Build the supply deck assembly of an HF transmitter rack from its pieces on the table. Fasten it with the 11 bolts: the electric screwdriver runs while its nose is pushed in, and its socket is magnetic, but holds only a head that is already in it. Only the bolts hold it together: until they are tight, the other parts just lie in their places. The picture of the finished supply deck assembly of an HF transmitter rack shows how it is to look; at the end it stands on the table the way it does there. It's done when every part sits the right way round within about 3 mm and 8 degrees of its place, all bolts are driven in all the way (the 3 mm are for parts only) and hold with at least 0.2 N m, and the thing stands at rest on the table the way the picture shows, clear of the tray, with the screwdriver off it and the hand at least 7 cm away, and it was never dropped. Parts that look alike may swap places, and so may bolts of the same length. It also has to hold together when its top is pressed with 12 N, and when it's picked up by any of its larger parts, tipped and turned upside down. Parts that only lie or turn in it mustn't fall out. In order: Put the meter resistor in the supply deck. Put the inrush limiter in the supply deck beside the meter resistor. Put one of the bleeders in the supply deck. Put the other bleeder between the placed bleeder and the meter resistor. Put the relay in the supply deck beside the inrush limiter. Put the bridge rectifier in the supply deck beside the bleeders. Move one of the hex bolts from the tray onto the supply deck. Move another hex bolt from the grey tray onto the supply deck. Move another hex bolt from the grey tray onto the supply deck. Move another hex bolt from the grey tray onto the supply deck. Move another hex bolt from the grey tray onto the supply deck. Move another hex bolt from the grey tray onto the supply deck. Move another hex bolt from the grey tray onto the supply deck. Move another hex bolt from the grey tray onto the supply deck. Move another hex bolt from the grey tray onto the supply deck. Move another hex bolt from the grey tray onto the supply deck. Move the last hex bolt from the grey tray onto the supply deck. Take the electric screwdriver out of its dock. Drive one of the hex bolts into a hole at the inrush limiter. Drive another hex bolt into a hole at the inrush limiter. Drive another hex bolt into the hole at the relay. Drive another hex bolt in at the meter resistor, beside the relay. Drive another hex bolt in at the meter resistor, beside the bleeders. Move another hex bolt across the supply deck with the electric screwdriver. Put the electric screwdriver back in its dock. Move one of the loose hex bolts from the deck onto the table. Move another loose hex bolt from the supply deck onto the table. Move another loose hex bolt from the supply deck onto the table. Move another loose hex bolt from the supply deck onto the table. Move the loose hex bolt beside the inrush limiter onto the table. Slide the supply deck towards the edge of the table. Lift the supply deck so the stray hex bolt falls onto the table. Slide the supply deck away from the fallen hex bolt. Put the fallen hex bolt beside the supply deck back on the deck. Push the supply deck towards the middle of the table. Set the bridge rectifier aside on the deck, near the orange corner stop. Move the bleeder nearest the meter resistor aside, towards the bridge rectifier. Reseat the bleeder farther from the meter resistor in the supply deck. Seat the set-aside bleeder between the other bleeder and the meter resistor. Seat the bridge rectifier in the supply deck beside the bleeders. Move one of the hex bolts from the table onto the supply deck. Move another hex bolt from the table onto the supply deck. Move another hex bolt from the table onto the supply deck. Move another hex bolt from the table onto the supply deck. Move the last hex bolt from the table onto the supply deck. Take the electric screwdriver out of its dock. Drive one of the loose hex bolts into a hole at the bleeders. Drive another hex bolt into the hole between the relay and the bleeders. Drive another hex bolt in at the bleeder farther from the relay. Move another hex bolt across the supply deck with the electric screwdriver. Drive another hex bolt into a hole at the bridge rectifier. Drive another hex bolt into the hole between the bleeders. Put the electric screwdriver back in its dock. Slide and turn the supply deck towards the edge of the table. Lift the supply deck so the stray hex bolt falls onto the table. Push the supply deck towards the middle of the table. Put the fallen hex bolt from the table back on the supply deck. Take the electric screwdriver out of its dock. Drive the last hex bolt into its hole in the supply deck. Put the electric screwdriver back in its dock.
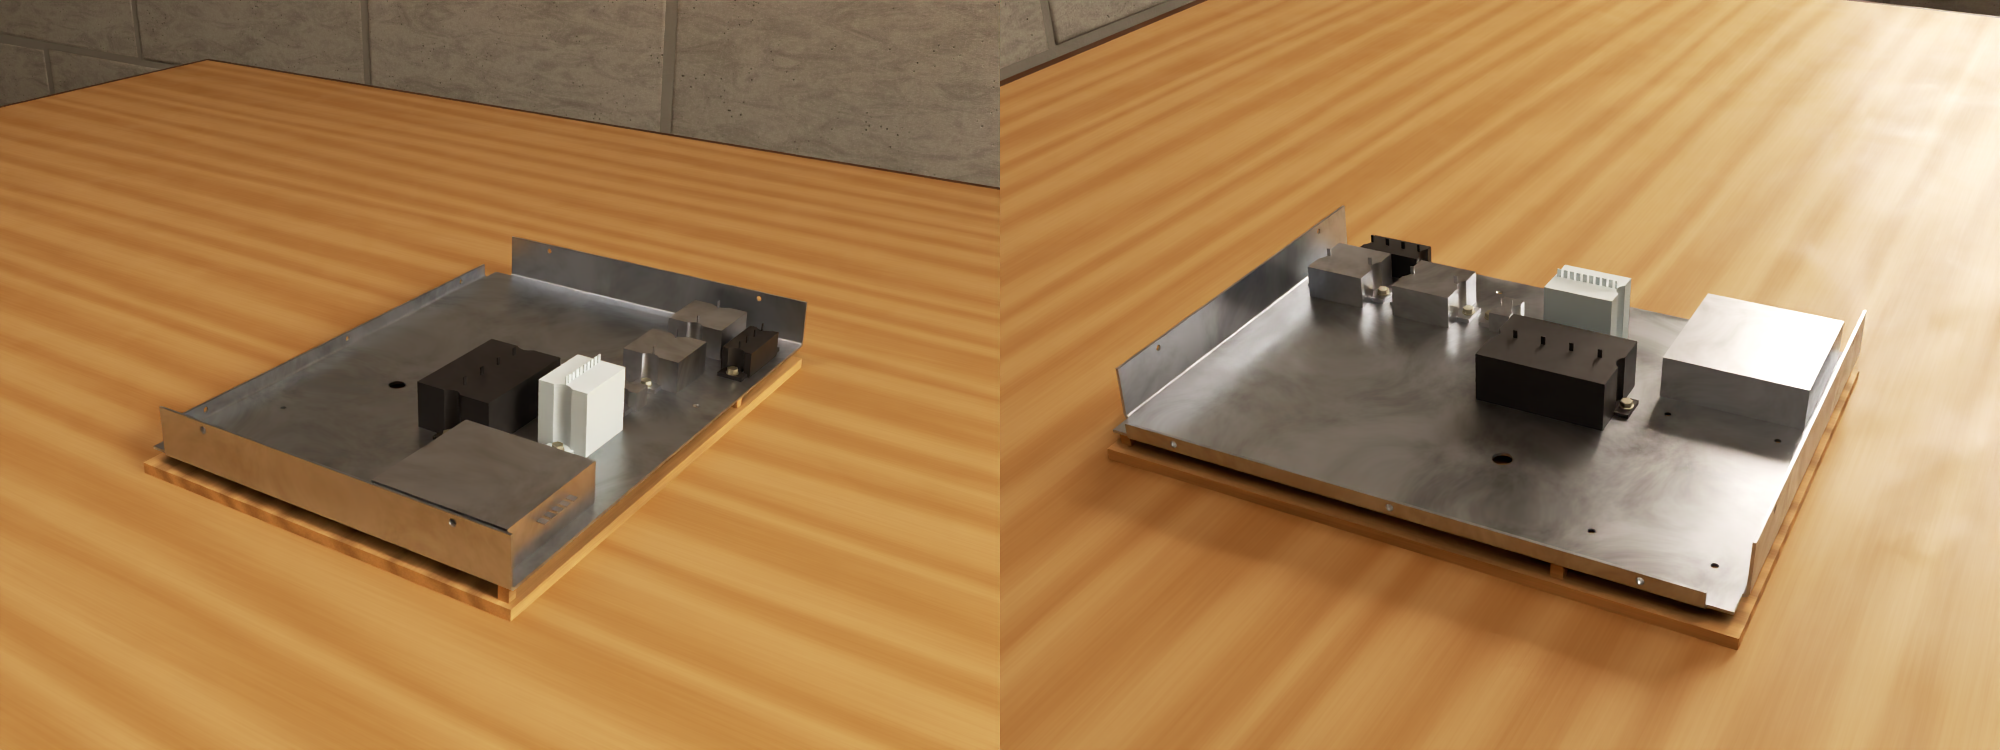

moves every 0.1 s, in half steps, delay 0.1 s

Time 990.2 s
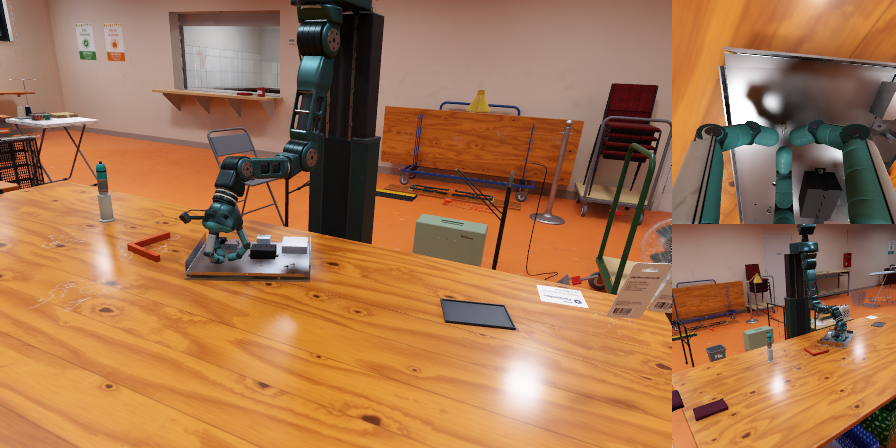C520 R434621498500600500539500592015t500485636i514508637m486508637e477562570

R499512498
R499508498
hold
R500504500t500503500i498499500m502499500
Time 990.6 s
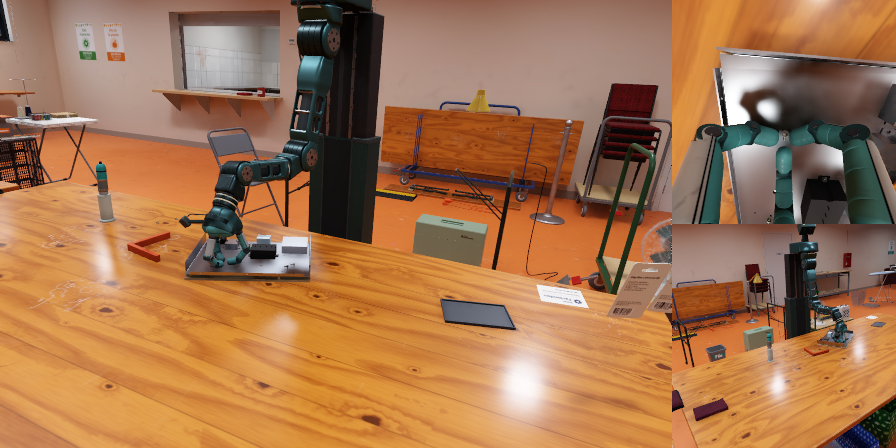C520 R434623498499600499539501592015t500485636i514508636m487508636e477562570

Rt500505500i496498500m504498500
R500492500502498499500
R500492500502496499500t500504500i496498500m504498500
R497506500t500504500i496498500m504498500
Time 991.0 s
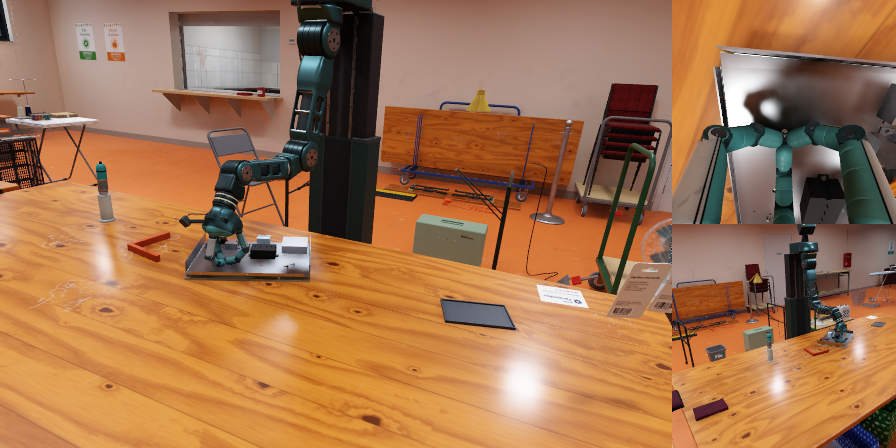C520 R434622498500600500538500593006t500489636i510506636m490506636e476562570

R498512501500498500500t500504500i496498500m504498500
Rt500499500i501500500m504498500
R501504502500498500500t500499500i499500500m501500500
Rt500502499i497498498m503499498
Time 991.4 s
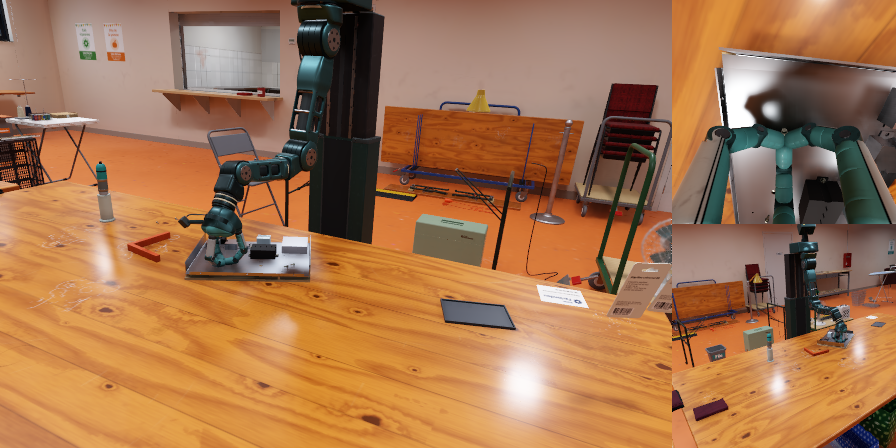C520 R434623498500600500537500593001t500491636i508505636m493504636e476562570

Rt500505498i495497497m504498497
Rt500504498
hold
hold
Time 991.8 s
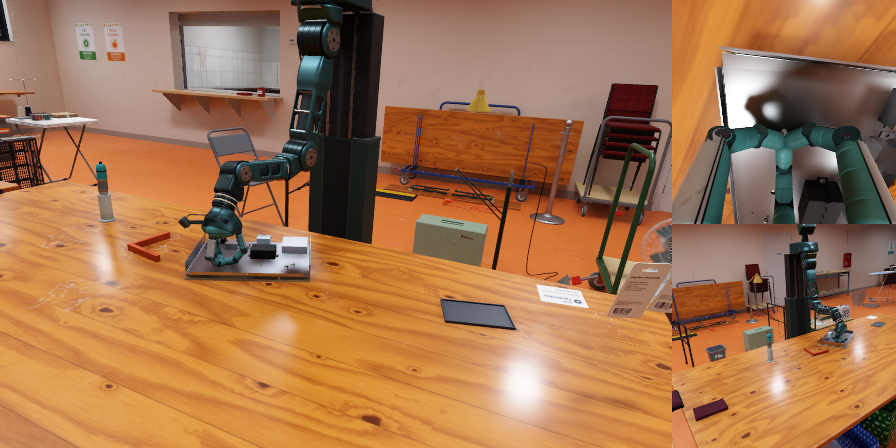C520 R434623498499600500536501593000t500492636i508505636m493504636e476562570

hold
R500502500
R500498500
R500488500
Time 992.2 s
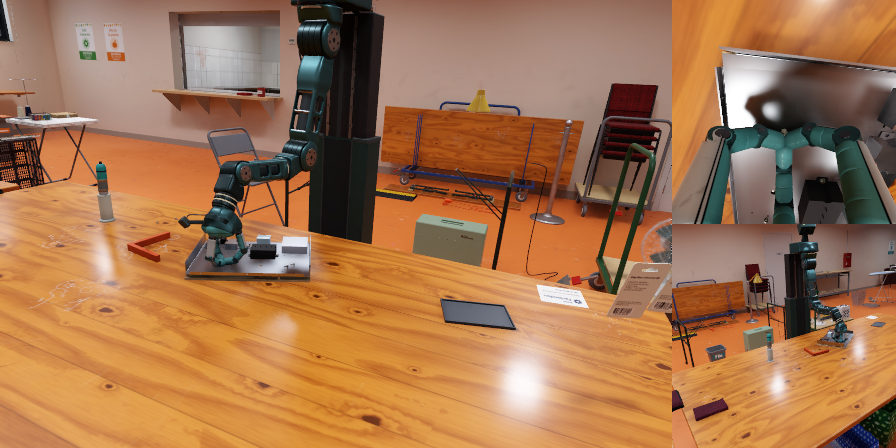C520 R434623498500600500536500593000t500492636i508505636m493504636e476562570

R500478500
R501464502
R503456503
R503456500
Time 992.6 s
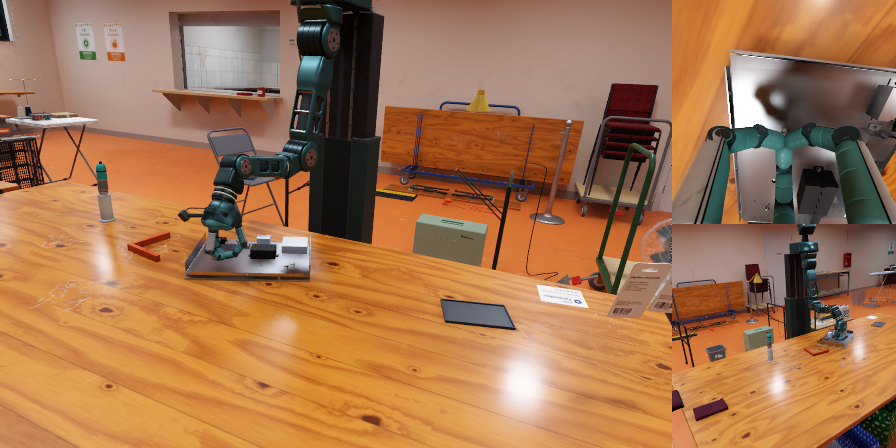C520 R434617498499600500536501593000t500492636i508504636m493504636e476562570

R502462499500502500500
R500472497
R499484498
R499492498
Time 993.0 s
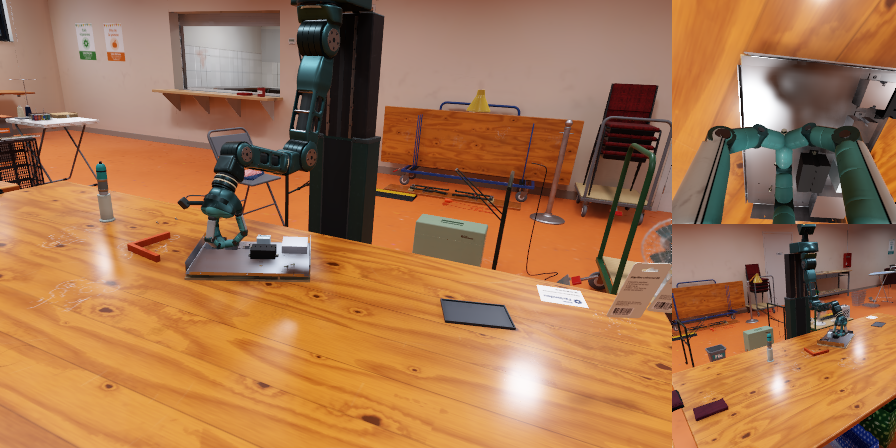C520 R434610498499600499537501593000t500492636i508504636m493504636e476562570

hold
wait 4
R500500503
R494500508500502500500
R484500518500506500500
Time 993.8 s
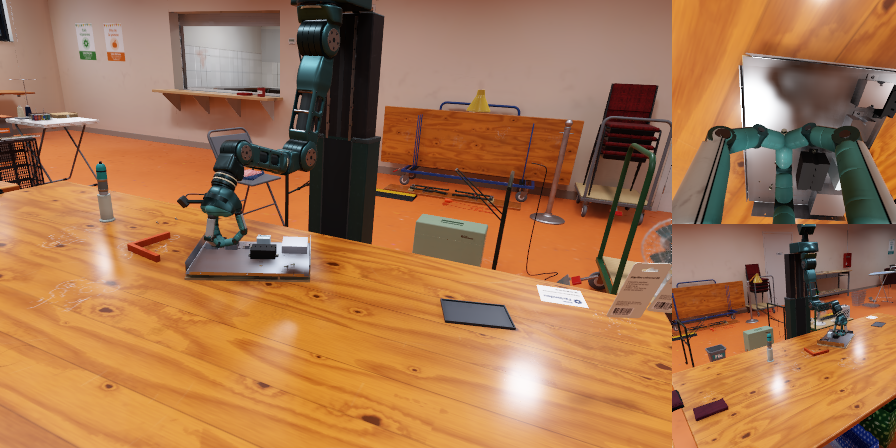C520 R434610498499600500537501593000t500492636i508504636m493504636e476562569

R472500531500510500500
R460502546500514500500
R449500561500518500500
R439496571500520500500
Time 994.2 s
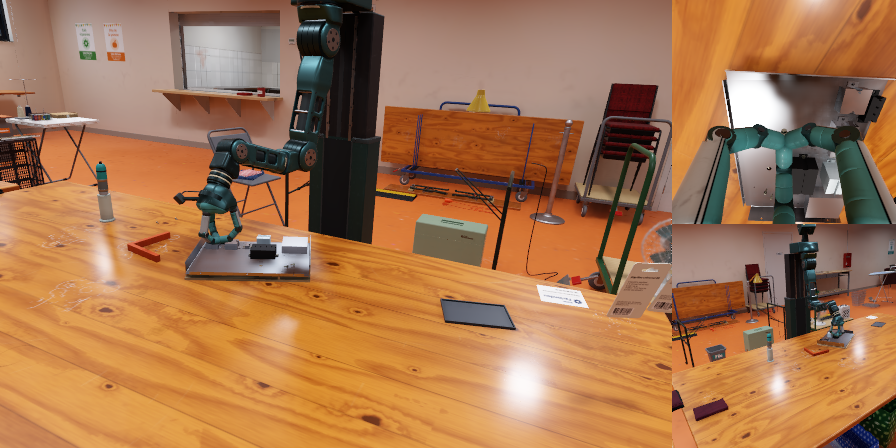C520 R428610504499600499543501590000t500492636i508504636m493504636e476563572

R432498578501522502500
R433504582503524500500
R434506581502524499500
R434504581500524500500
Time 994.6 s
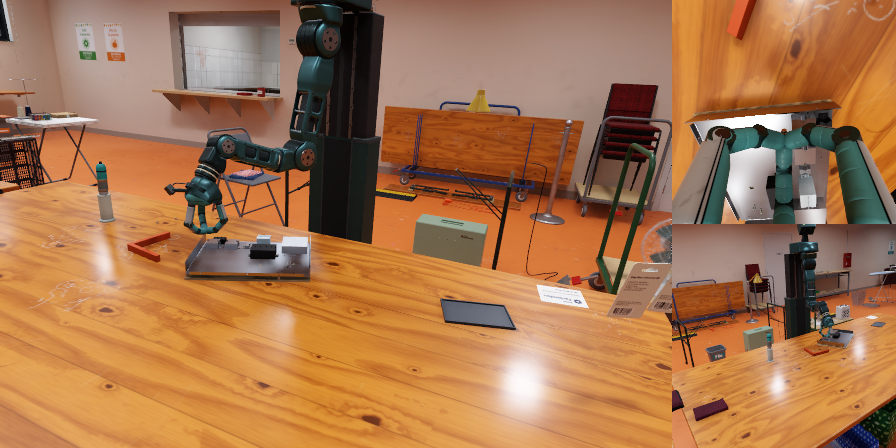C520 R415610520500600500557500582000t500492636i508504636m493504636e475563577

R436502579501524502500
R436500579501524502500
R433498579501524502500
R432498578501524502500
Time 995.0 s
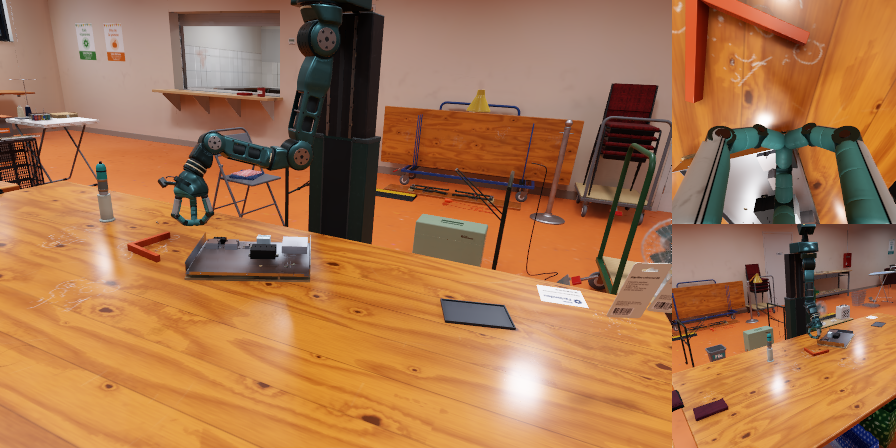C520 R401610537500600499571500571000t500492636i508504636m493504636e472563579

R432500578501524502500
R435500578503522500500
R437502578503522500500
R442504574501522502500
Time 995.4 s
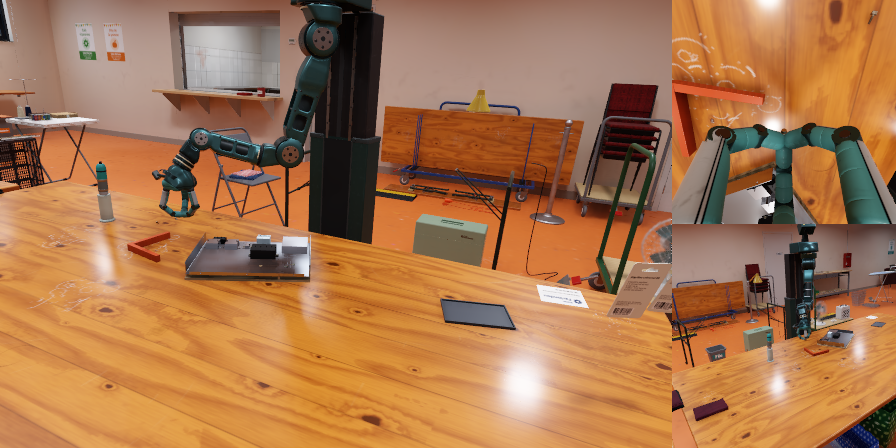C520 R387610554500600500582500558000t500492636i508504636m493504636e465561581

R450516565501518502500
R458526553501514502500
R473540536500510500500
R484548518500506500500
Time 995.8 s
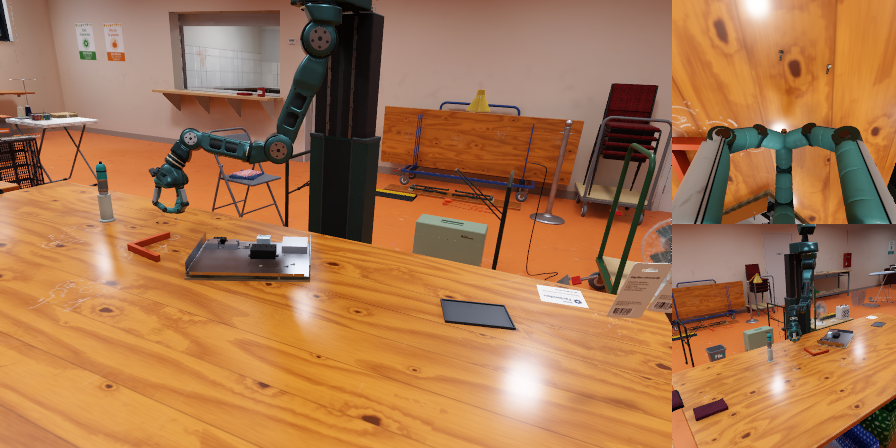C520 R376613568500600500589500546000t500492636i508504636m493504636e458559583

R494546508
R500538503
R502526499
R500516497
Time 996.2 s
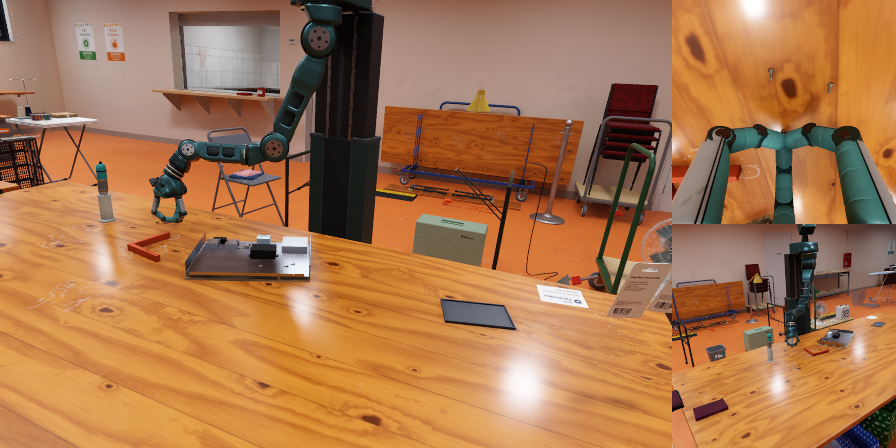C520 R374623571500600500590500544000t500492636i508504636m493504636e455558584

hold
hold
R500500500
hold
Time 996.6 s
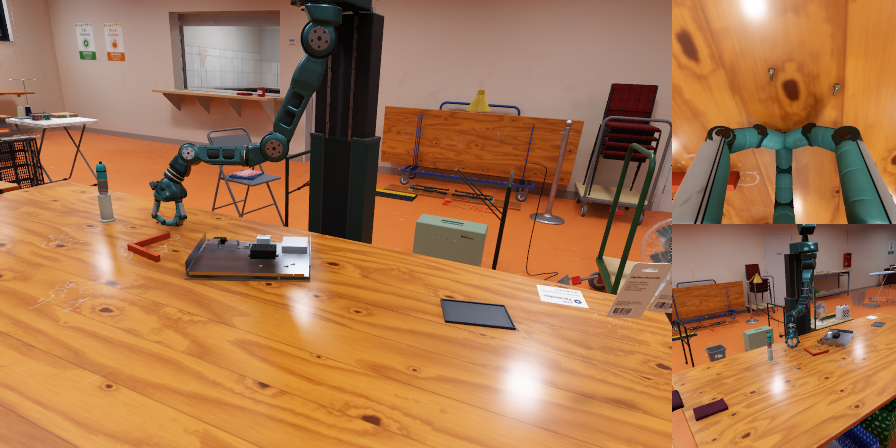C520 R374625570500600500590500544000t500492636i508504636m493504636e455558584

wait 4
R500502500
R500506500
R498508501
R498508501
R498506501t500502499i497498498m502499498
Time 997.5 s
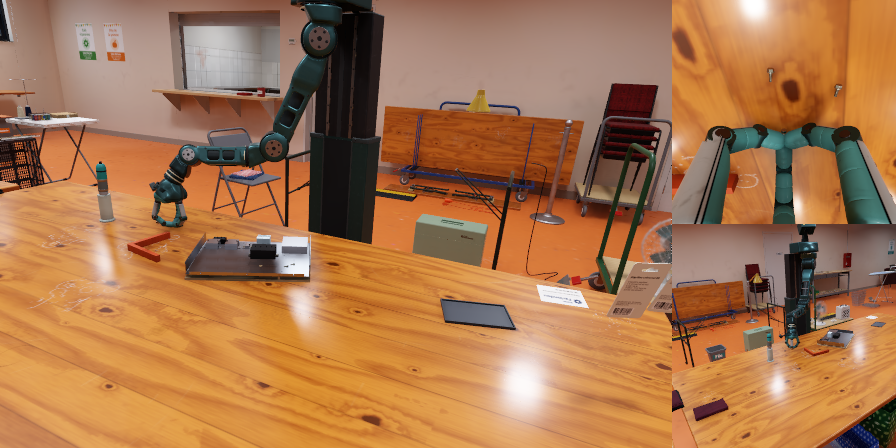C520 R374626570500600500590500544000t500492636i508504636m493504636e455558584

Rt500501500i499499500m501500500
Rt500497500i502501500m497501500
Rt500496500i503502500m497502500
Rt500495500i504502500m496502500
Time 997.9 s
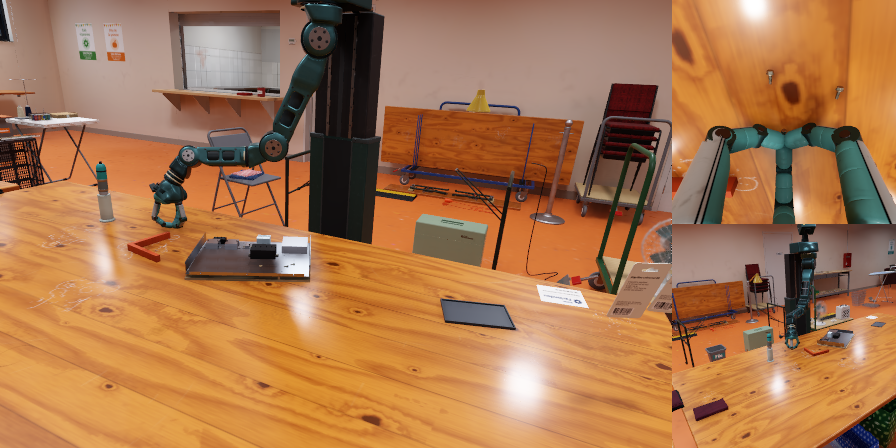C520 R374627571500600500590500544001t500492636i508505636m492504636e455558584

Rt500495500i505503500m496502500
Rt500494501i505503501m496502501
Rt500495501
hold
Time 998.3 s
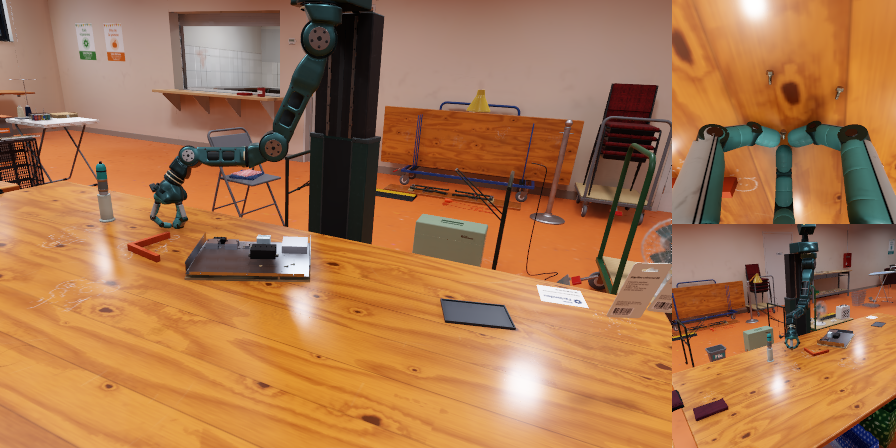C520 R374627571500600500590500544012t500485636i513507636m488507636e455558584

Rm498501500
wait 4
Rt500500501
hold
R499498498
R499496498t500501500m501500500
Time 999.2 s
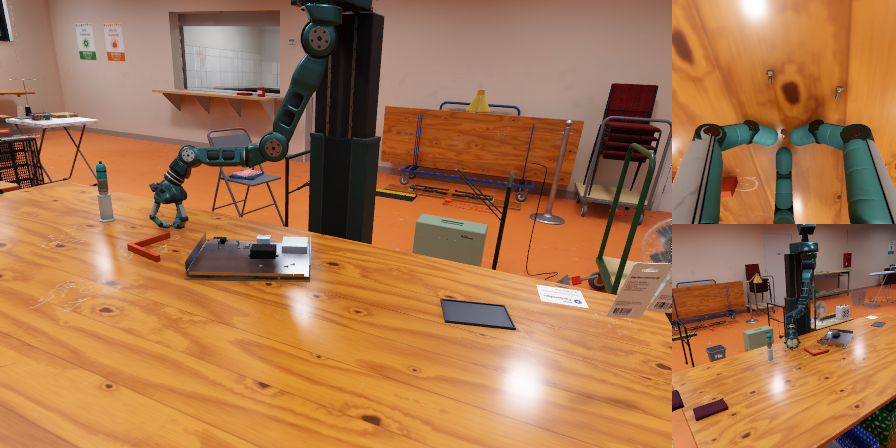C520 R374627571500600500590500544017t500483637i514508637m486508636e455558584

R500486500t500501500i499500500
R500472503
R500458500
R499444498
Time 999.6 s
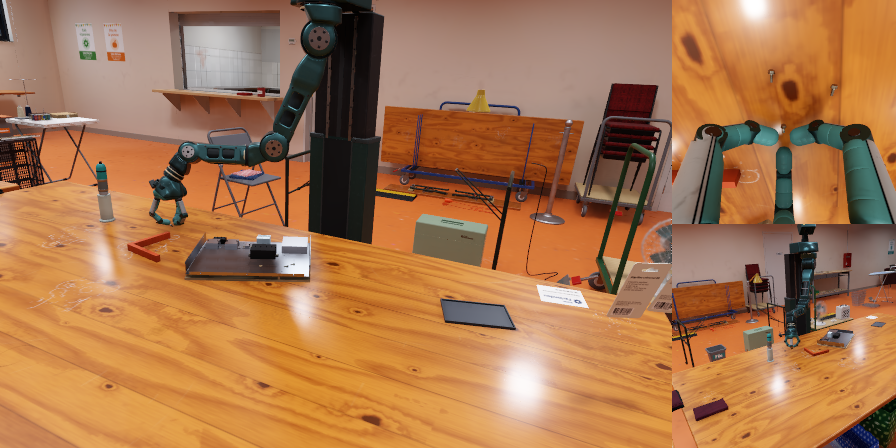C520 R374622571500600500590500544016t500484637i514508637m486508636e455558584

R504438492500498500500
R513442487500494500500
R531454477500488500500
R547468466500480500500
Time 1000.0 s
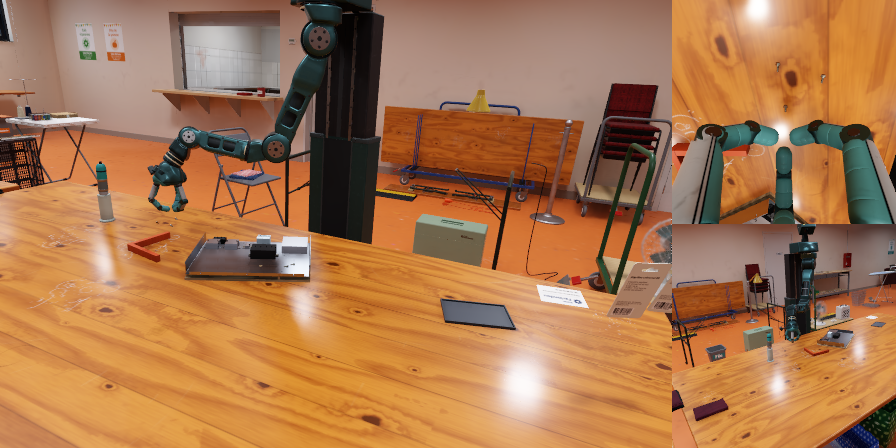C520 R376610569499600500588501547015t500484637i514508637m486508636e457559584

R567484455502474499500
R579494448502468499500
R584502441499464498500
R586504434499462498500
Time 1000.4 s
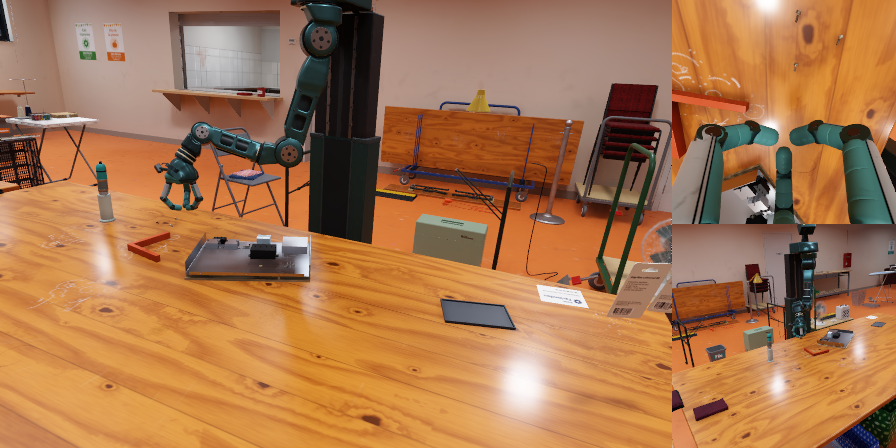C520 R390607559499600501577500564015t500484637i514508637m486508636e466562583

R584506432499462498500
R583506434499464498500
R583506437499464498500
R584502438499464498500
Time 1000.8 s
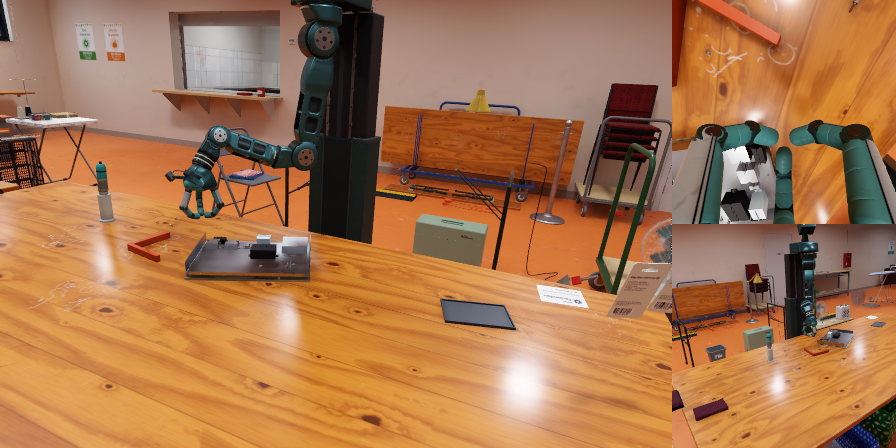C520 R408608545499600500557500582015t500484637i514508637m486508636e477564583

R587498438499462498500
R588498437499462498500
R590500436499464498500
R590502436499464498500
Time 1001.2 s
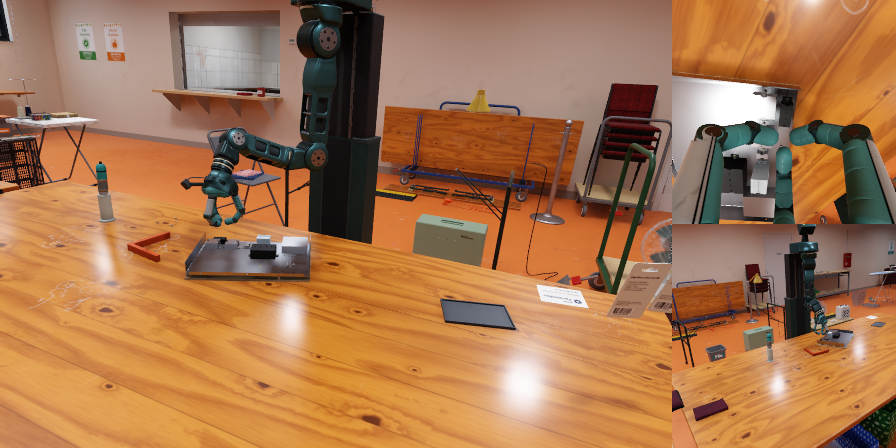C520 R426608531499600500533500595015t500484637i514508637m486508636e484565585

R587500436499464498500
R586498434499464498500
R584498435499464498500
R584500435499462498500
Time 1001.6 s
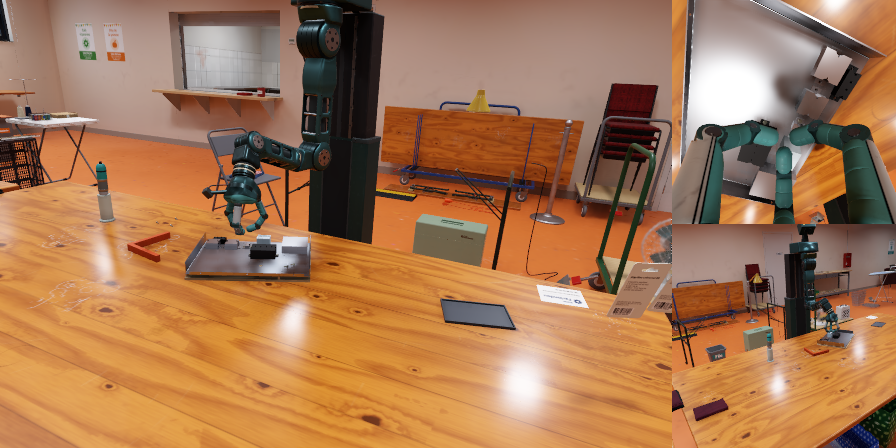C520 R445608518499600500507500600015t500484637i514508637m486508636e487565586

R583502437499462498500
R581504435499464498500
R576504442499468498500
R568504451499472498500
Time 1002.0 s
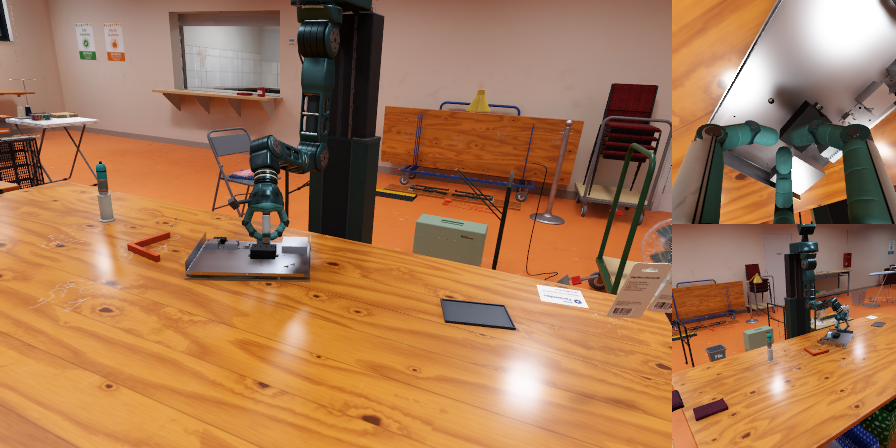C520 R462609504499600500480500598015t500484637i514508637m486508636e485565582

R553504464499478498500
R536502475499486498500
R520502486499492498500
hold
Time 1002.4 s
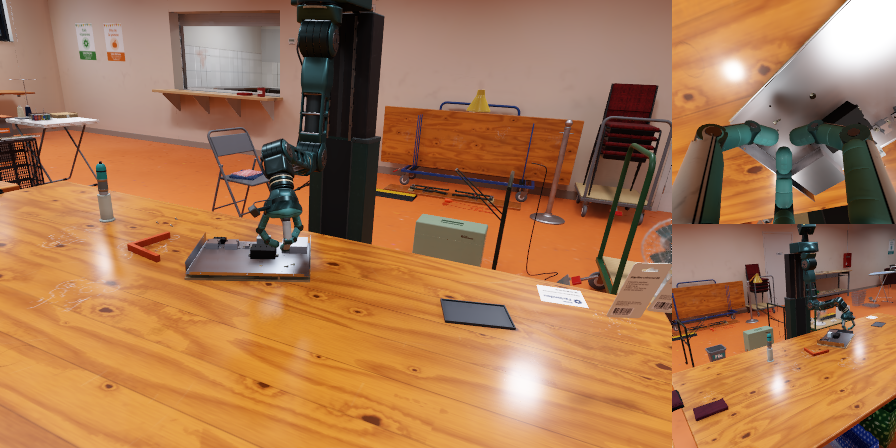C520 R472609498499600500466500594015t500484637i514508637m486508636e484564577

hold
hold
hold
hold
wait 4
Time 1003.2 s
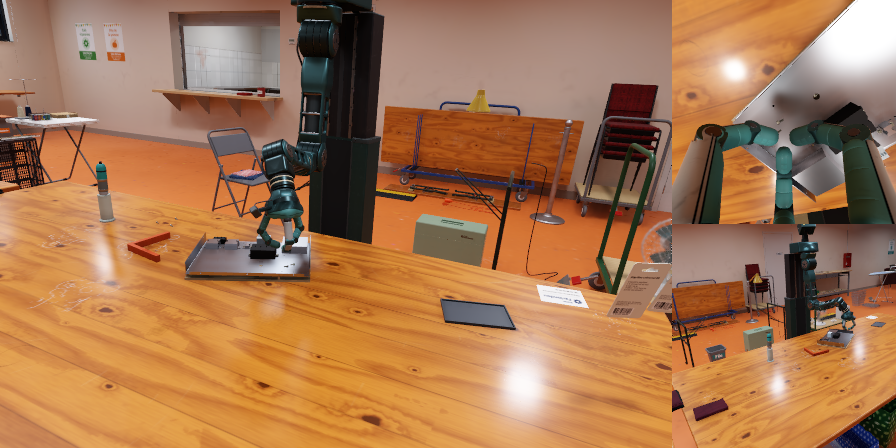C520 R473609497500600499465501594015t500484637i514508637m486508636e484564577

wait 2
R502502499
R502508499
R502516499
R502524499500498500500
R500530500
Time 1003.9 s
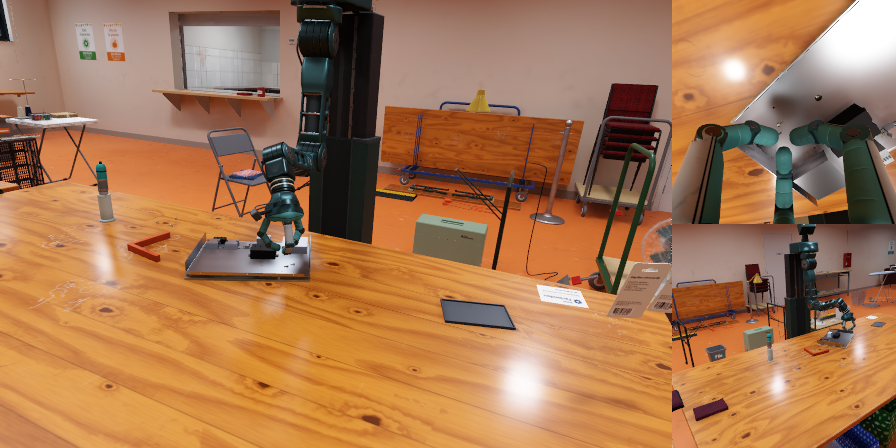C520 R473612497500600499465500594015t500484637i514508637m486508636e485564577

R500534500500498500500
R498534501500498500500
R498532501
R498526501
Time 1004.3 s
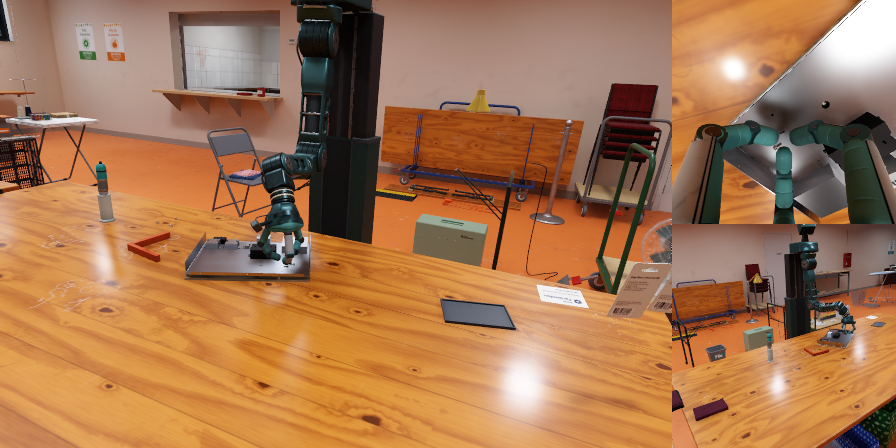C520 R473619497500600500464500593015t500484637i514508637m486508636e485564577

R498520501
R498514501
R498508501
R500504500
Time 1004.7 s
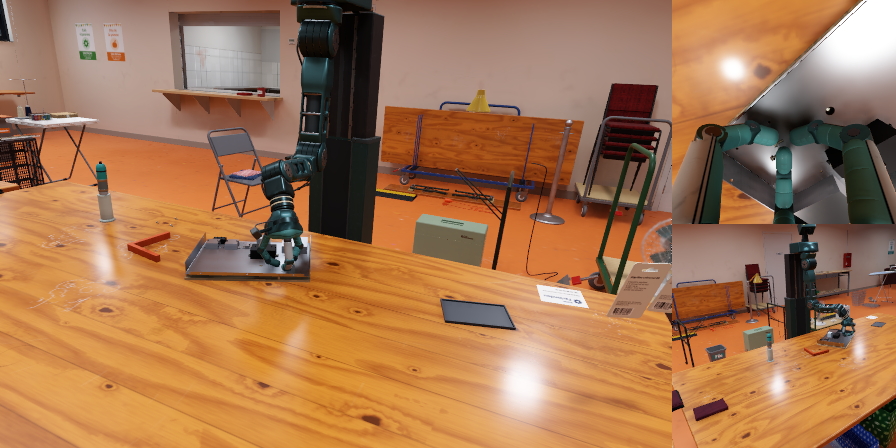C520 R473623497500600500464500593015t500484637i514508637m486508636e485564577

hold
R500502500t500505500i496497500m504498500
R499504498500498500500
Rt500505500i496498500m504498500
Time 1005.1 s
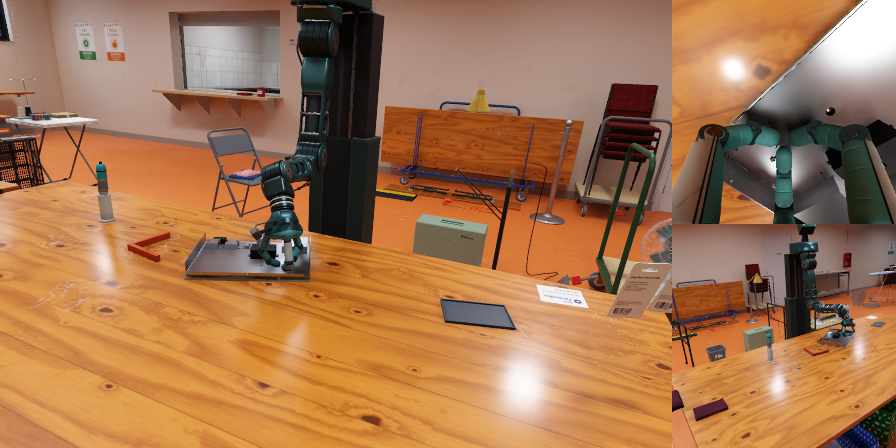C520 R473623497500600499464501593010t500487636i512507636m488507636e485564577

R500502500500496500500t500504500i496498500m504498500
Rt500504500i496498500m504498500
Rt500504500i496498500m504498500
R500504500502498499500t500499500i496498500m502499500
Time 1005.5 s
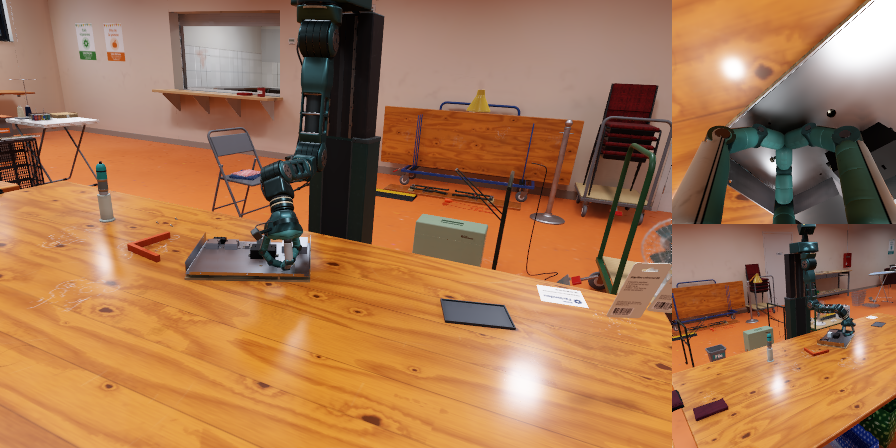C520 R473623497500600499462501592001t500492636i508504636m492505636e484564577

R500504500t500501499i498499498m502499498
Rt500503497i496498496m504498496
Rt500504498i496498497m505497497
Rm505497497
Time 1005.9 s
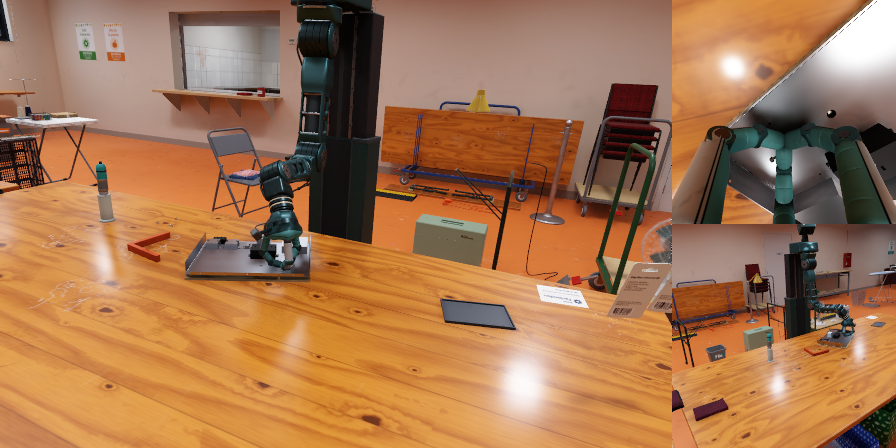C520 R472623497500600500461500592000t500492636i507504636m492505636e484564577

hold
hold
R500502500
R501500502
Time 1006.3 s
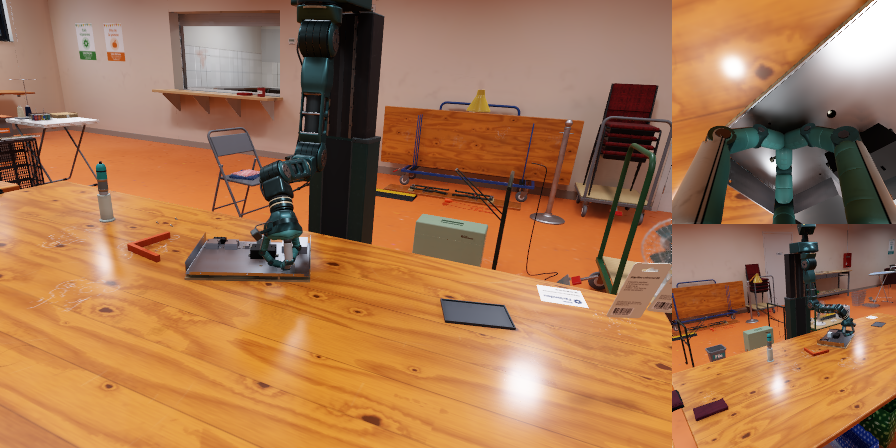C520 R472623497500600500461500592000t500492636i507504636m492505636e484564577

R501494502
R501484502
R499472498
R497462500
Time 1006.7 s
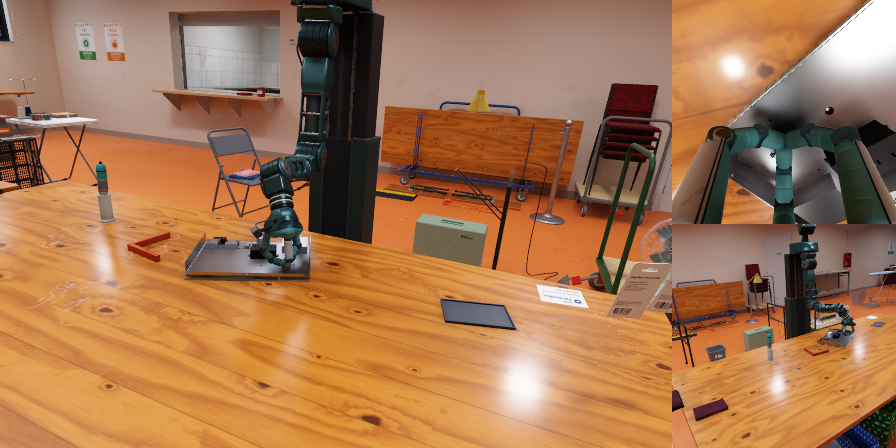C520 R473621497500600500461500592000t500492636i507504636m492505637e484564577

R497456500
R500456503501502502500
R501464502
R501474502
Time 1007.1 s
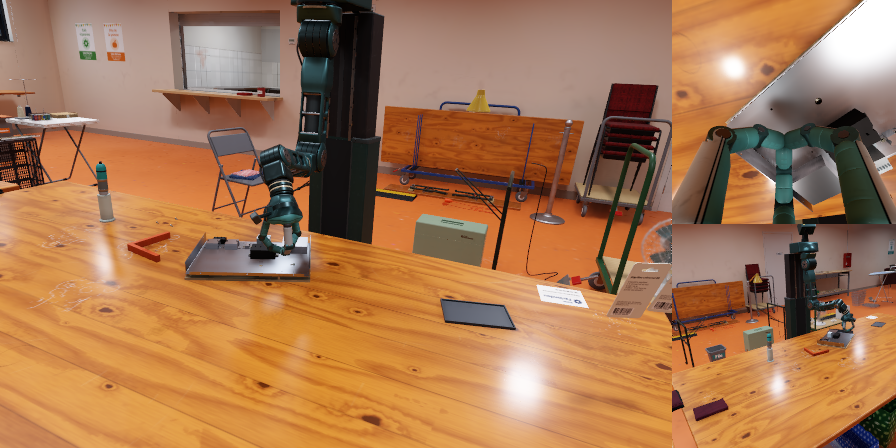C520 R472612498500600500462500592000t500492636i507504636m492505637e484564576

R500486500
hold
hold
hold
hold
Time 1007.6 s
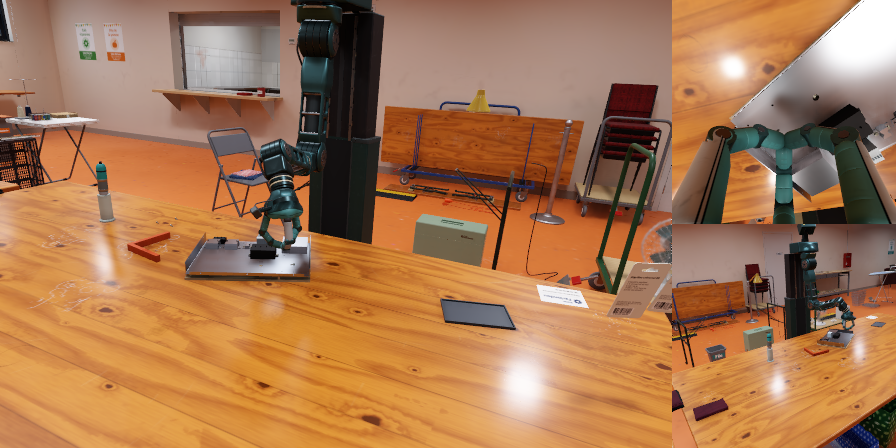C520 R472609498499600500462500592000t500492636i507504636m492505637e484564576

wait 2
R495500504
R486500512
R474498525
R458498537499502498500
R441500551
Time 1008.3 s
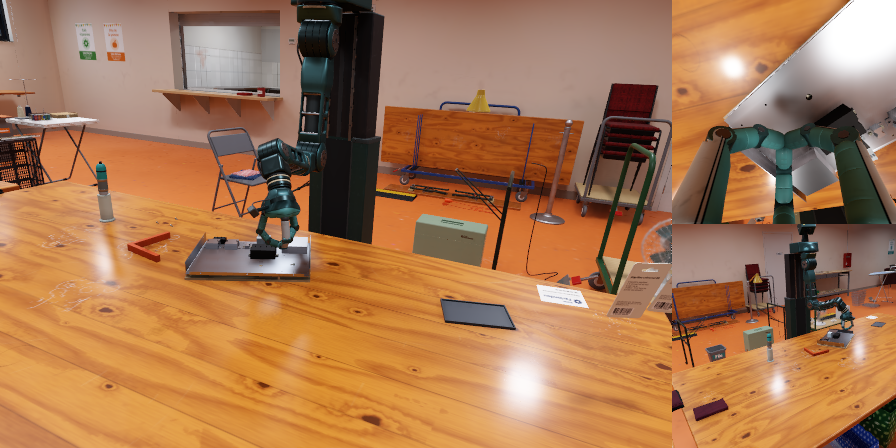C520 R470609500499600500462500592000t500492636i507504636m492505637e484564578

R427504563500502500500
R418504571501504502500
R418504576
R416504577501502502500
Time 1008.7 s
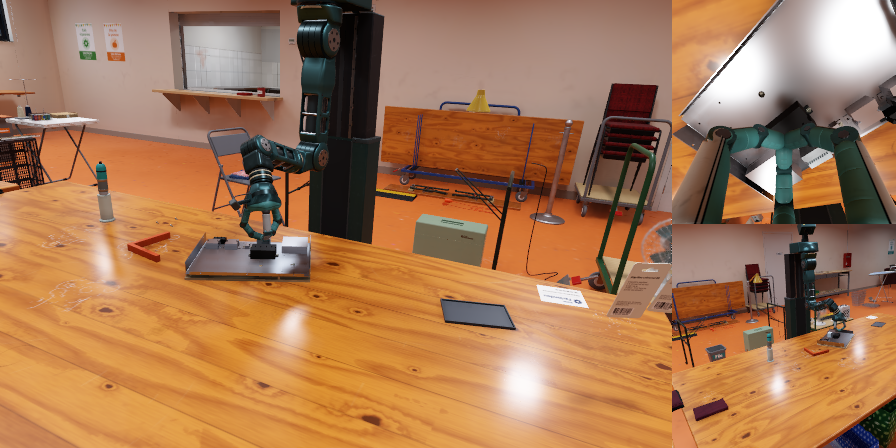C520 R455610513500600499464501593000t500492636i507504636m492505637e485565583

R417504579501502502500
R419502578501504502500
R421498576
R419498575503502500500
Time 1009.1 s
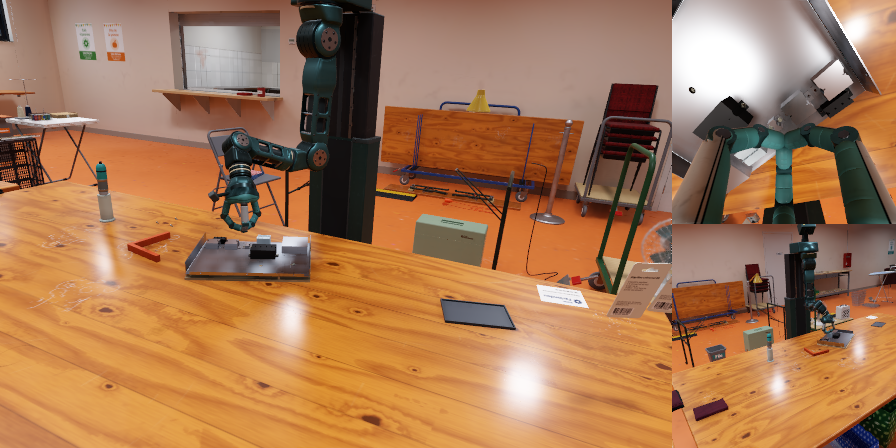C520 R438610529500600499466501594000t500492636i507504636m492504637e484565585

R416500575503502500500
R415502576503504500500
R418502576
R419500578501502502500
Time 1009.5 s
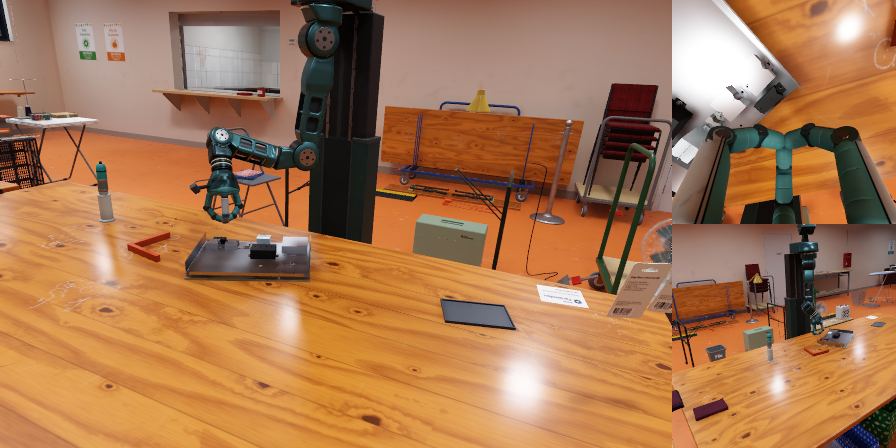C520 R421610545500600499468501595000t500492636i507504636m492504637e477564583

R423498577501502502500
R422498578503504500500
R419498578503504500500
R418500576
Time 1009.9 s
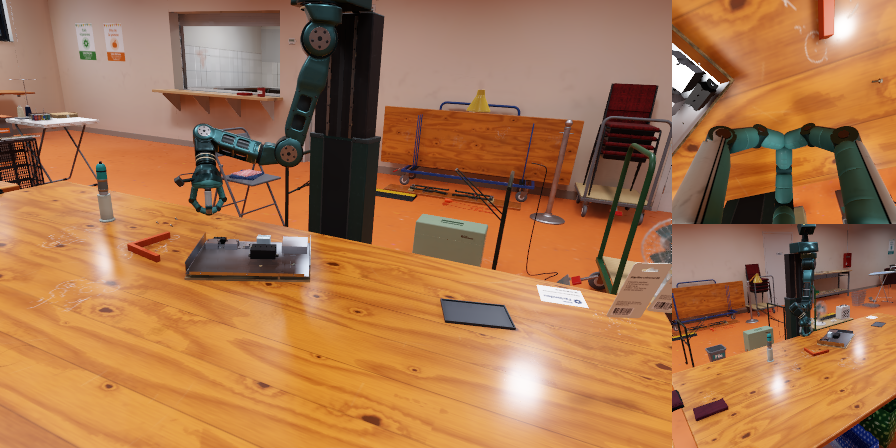C520 R405610562500600499469501595000t500492636i507504636m492504637e464561585

R422502572501502502500
R433508566501504502500
R447518555
R461532538
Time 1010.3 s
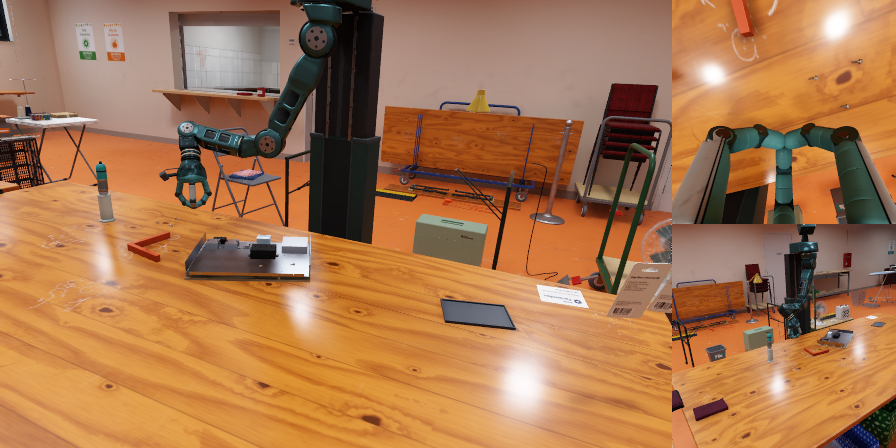C520 R389611577500600499472501596000t500492636i507504636m492504637e449556590

R472544523
R485548510
R495546504
R500534500
